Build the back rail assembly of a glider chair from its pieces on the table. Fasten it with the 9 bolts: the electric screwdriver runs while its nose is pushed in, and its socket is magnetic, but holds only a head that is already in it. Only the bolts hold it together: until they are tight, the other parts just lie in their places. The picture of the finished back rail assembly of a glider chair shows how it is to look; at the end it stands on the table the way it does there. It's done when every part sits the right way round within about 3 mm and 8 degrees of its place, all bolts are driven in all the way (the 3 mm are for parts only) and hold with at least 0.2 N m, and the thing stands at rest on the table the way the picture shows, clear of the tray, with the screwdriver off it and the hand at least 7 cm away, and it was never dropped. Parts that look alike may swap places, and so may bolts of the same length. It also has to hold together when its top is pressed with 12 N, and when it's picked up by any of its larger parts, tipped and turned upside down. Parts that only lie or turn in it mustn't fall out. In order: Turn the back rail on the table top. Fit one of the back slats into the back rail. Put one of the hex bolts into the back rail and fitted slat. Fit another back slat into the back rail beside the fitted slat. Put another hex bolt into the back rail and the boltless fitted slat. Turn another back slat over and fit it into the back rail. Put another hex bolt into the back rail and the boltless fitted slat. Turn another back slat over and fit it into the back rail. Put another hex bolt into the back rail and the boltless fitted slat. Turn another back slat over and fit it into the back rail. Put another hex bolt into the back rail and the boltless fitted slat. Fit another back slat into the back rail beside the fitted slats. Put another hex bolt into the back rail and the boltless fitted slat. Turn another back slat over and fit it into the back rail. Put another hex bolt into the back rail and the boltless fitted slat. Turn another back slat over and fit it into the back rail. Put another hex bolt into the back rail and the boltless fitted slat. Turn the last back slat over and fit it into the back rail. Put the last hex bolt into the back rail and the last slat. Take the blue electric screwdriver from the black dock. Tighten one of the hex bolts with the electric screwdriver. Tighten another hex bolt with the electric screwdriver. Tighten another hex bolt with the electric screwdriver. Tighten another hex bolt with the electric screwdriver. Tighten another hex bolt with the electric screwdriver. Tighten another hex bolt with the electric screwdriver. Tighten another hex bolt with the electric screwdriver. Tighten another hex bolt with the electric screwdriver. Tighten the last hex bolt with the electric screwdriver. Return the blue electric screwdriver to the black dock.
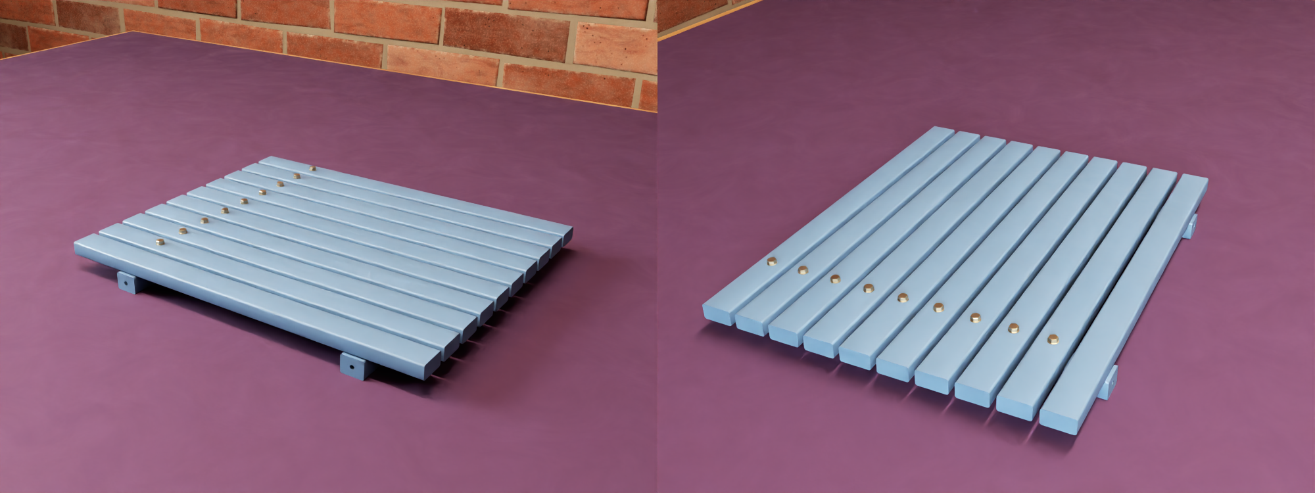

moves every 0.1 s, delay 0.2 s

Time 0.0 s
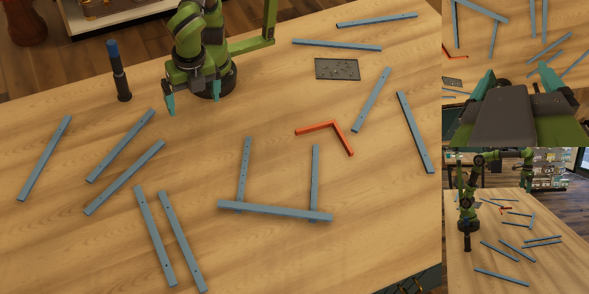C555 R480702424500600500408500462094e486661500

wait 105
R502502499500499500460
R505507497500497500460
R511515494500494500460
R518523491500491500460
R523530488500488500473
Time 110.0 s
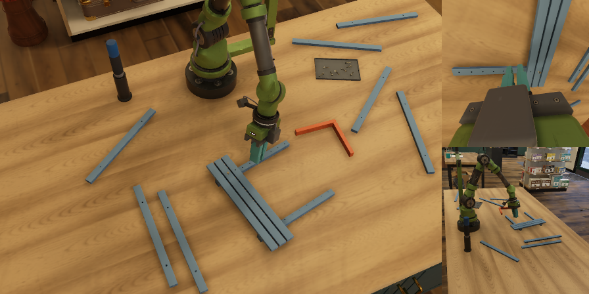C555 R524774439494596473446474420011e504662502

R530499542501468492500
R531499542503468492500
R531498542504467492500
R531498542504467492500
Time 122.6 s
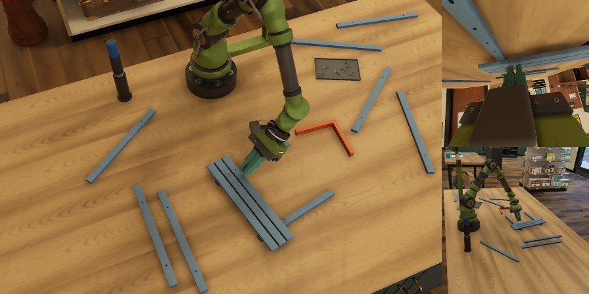C555 R512778428442572462555501417006e521674489

R490501510504500501500
R493502508
R496502505501500500500
R499501502
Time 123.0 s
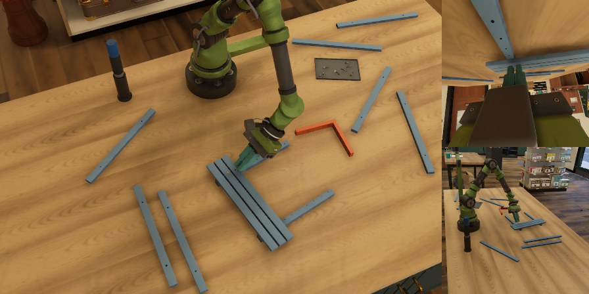C555 R508779431442574466555505417006e519672490

R500501501
R500502500
R500502500
R500501500
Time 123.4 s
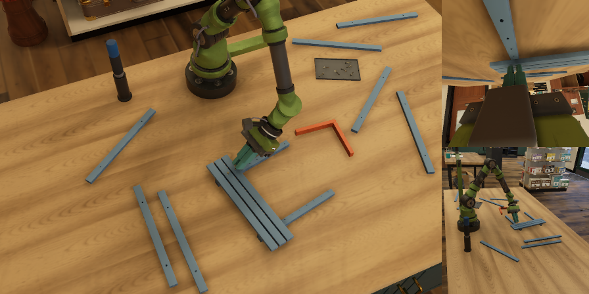C555 R507779432442574467555506417006e519672489

R500501500
R500502500
R500502500
R500502500
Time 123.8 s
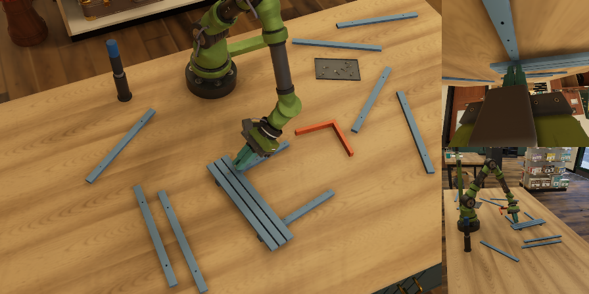C555 R507780432442574467555506417006e520673489

hold
hold
hold
hold
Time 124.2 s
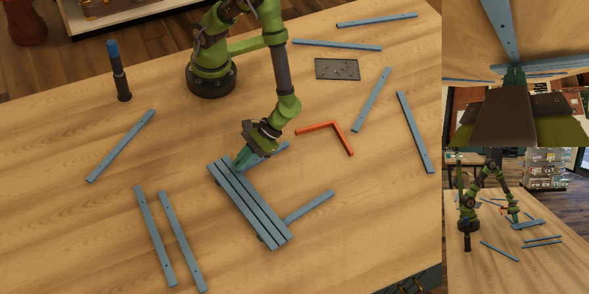C555 R507781432442574467555506417006e520673489

hold
hold
R500501500
hold
hold
R500500500500500500506
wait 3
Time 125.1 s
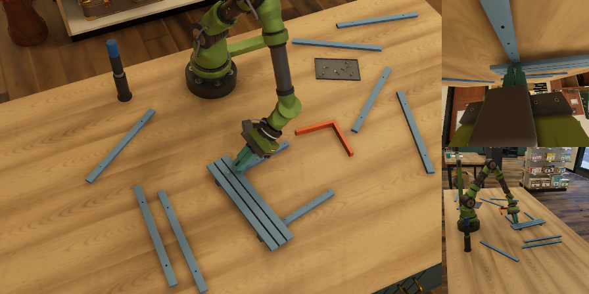C555 R507781432442574467555506417006e520673489

hold
hold
hold
hold
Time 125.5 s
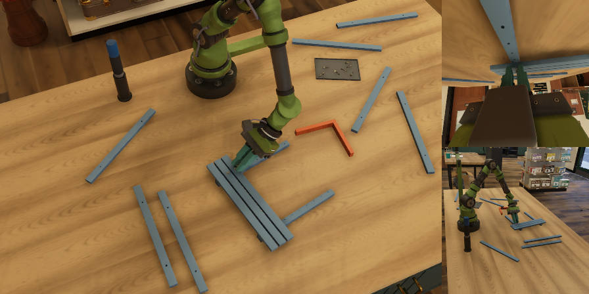C555 R507781432442574467555506417012e520673489

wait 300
R500499500
R500496500
R498491500501502500526
R493487499502505498500
R486485497502510496500
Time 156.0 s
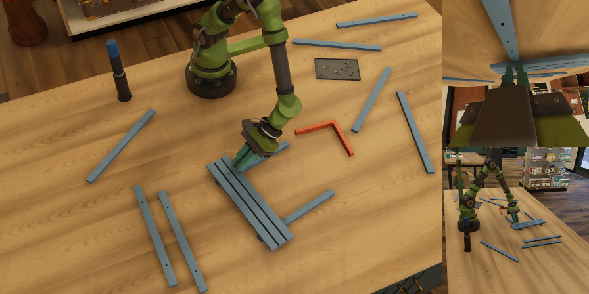C555 R507779432441574468554506416012e519672490

R476485494503517493500
R467487492503524491500
R461491492503528489500
R458495493502530488500
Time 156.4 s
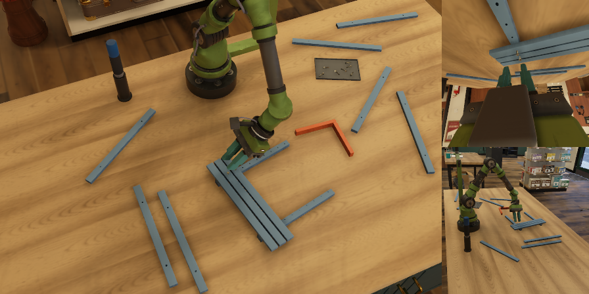C555 R497772430443581485532505405038e510669488

R457497492500531487500
R457499491498532487500
R457500490497532488500
R456501490495531488500
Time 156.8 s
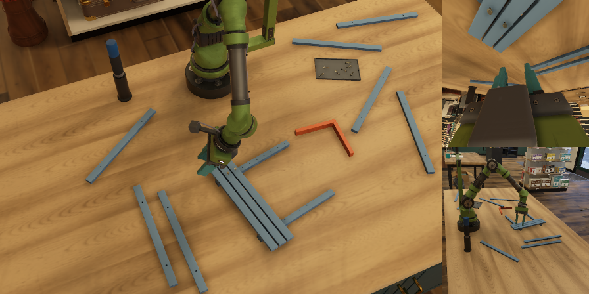C555 R478771426460591510486504401038e499670482

R456502492493531488500
R456502492492532489500
R456503491491532491500
R458505491490531492500
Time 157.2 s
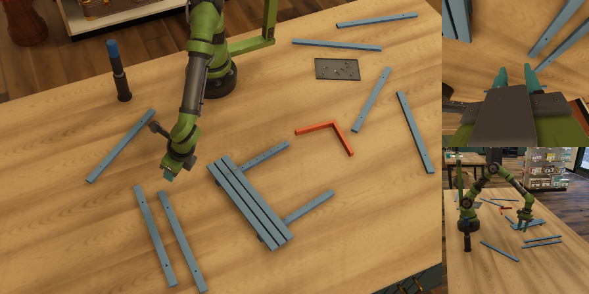C555 R458772422484598515441503420038e486673476

R462507492490528494500
R467509493491524496500
R476513496493518497500
R485514498496511499500
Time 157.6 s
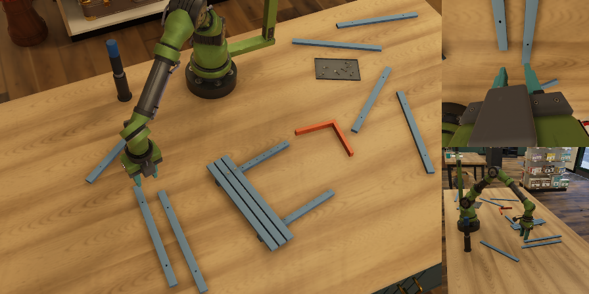C555 R441775419498600504412501452038e475677474

R494512499498504500500e499505495
R499508500499501500500
R501504500
R500501500
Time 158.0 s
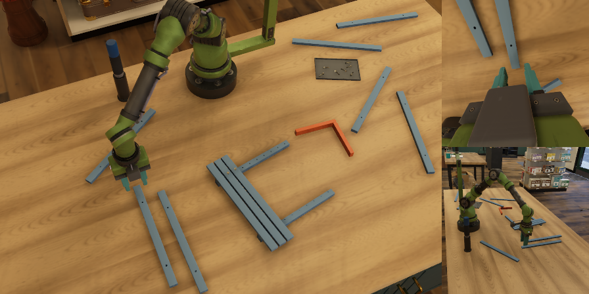C555 R437780418500600500408500461038e473679472

hold
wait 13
R500502500
R500506500
R500511500
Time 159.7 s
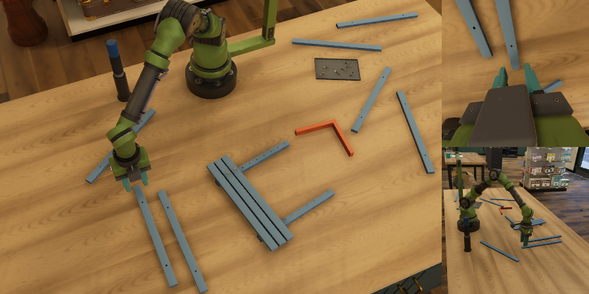C555 R437780418500600500408500461038e473679472

R500515500
R500516500
R501512500
R500508500
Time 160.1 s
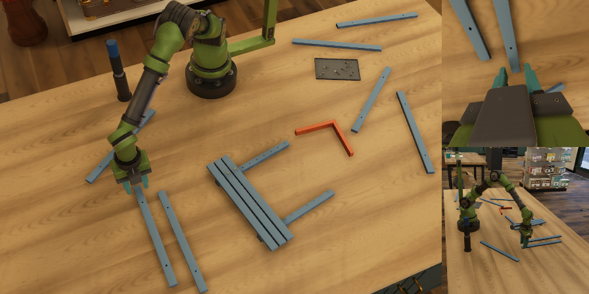C555 R437785418500600500408500461038e472682469

hold
R500500500
R500499500500500500497
R500500500
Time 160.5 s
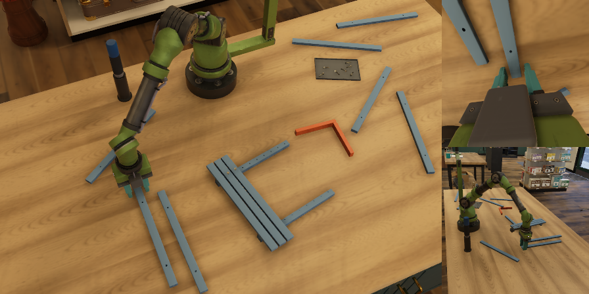C555 R437788418500600500408500461038e472683469

hold
hold
hold
R500500500500500500497
hold
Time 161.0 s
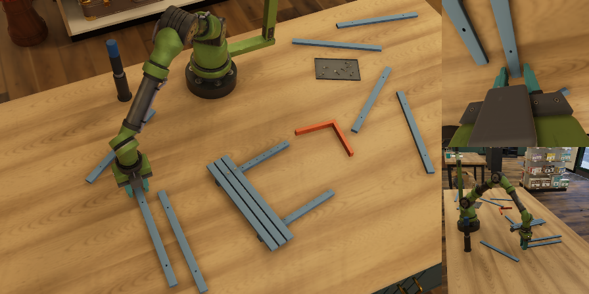C555 R437788418500600500408500461035e472683468

R500500500500500500497
hold
R500500500500500500497
hold
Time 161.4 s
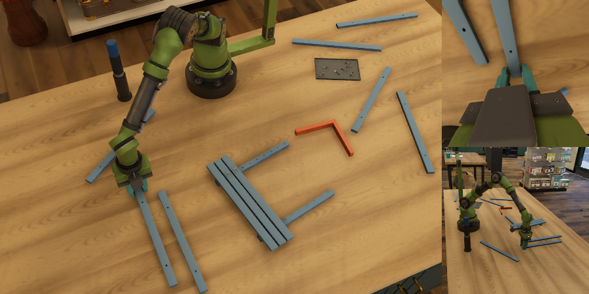C555 R437788418500600500408500461029e472683468

R500500500500500500497
hold
R500500500500500500497
hold
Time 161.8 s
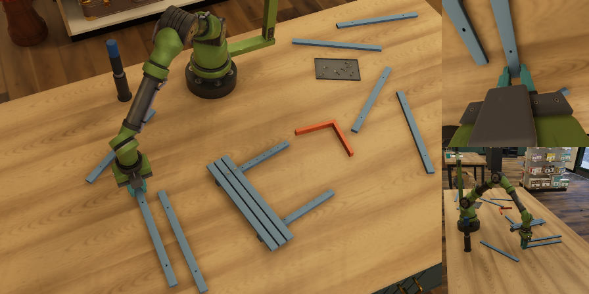C555 R437788418500600500408500461023e472683468

R500500500500500500497
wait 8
R500497500
R500493500
R499482499502500501500
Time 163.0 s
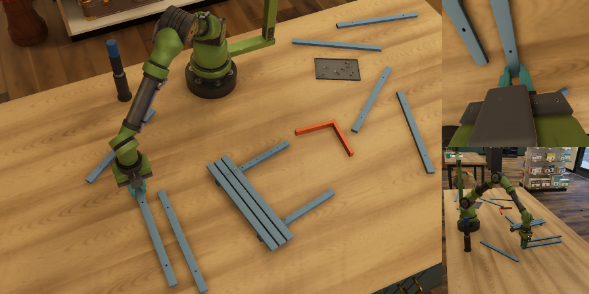C555 R437788418500600500408500461021e472682469

R498469499506499502500
R497459498509497504500
R495454496512495506500
R494451496514493507500
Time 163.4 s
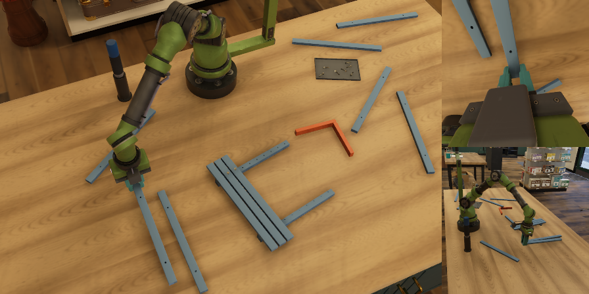C555 R436775418496600509409500459021e475680470

R493450498515491508500
R492451498515488509500
R493453498516484510500
R493455498515482511500
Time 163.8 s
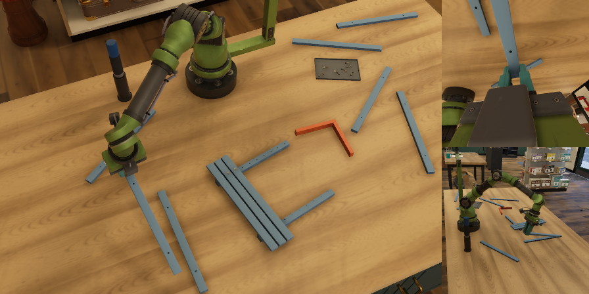C555 R433753416481594529416500446021e479682467

R493457497514481512500
R494461497513481512500
R494465497511480513500
R494468497509479513500
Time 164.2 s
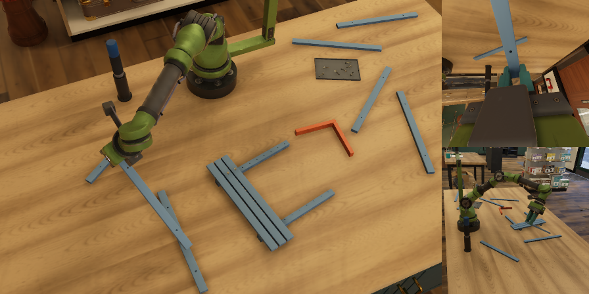C555 R430734415455580539434500425021e484684465

R493471497508479514500
R493473497507479514500
R494474497506479514500
R494476496504479515500
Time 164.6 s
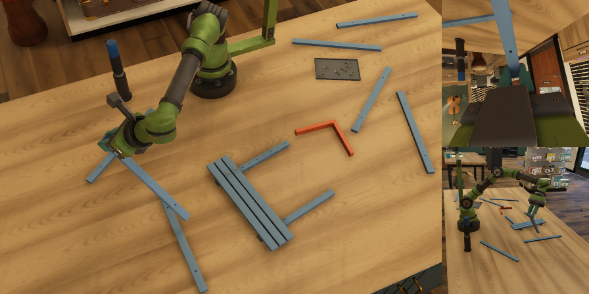C555 R427721414428563529462500407021e492678471

R495479496503480515500
R495482496502480516500
R495484495500479516500
R494487495499479516500
